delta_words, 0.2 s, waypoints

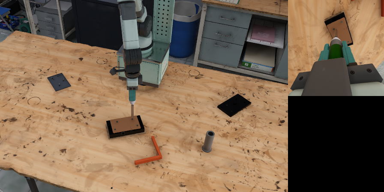R -32 949 1083, 0 100 0, 5 0 -100, 33. Camera 1161, 2 66 75, 100 -3 0

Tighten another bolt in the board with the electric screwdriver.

R right 11 down 7 away 7 tipaway 0 close 33
